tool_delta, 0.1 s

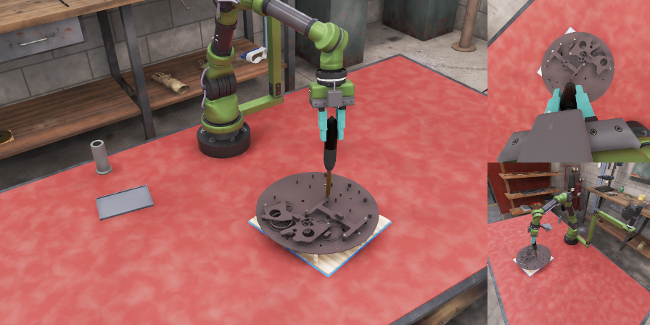R 166 665 1004, 1 97 -24, -100 0 -5, 28. Camera 917, -4 59 81, 100 6 0

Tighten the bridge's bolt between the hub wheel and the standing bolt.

R500501501500500500472
